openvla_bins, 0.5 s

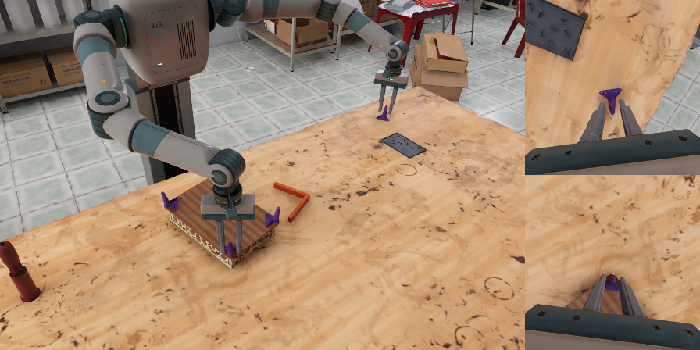R -83 190 1104, -1 79 61, -100 0 -2, 30. L 527 -281 1801, 0 79 61, -90 -26 34, 31. Base. Camera 1684, 0 -79 -62

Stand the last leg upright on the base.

128 114 117 128 128 128 60 126 113 114 127 127 127 0 128 128 128
